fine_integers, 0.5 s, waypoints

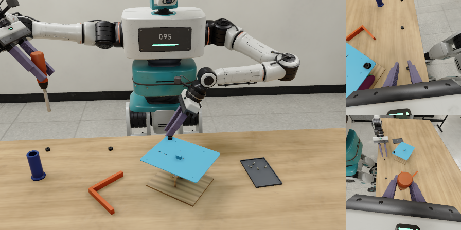R 433 -378 1134, 17 62 -77, 97 -26 0, 37. L 321 1 836, 4 -53 -84, -100 -5 -2, 32. Base. Camera 1356 -65 1503, -87 7 -50, 8 100 0
43286,-37802,113410,-20764,-15896,-7577,3706,32134,90,83580,19529,-18724,5878,3158,0,0,0

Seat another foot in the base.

43247,-37780,113523,-20759,-15904,-7589,2778,30640,82,81285,19841,-19779,4453,3158,-2,0,-1
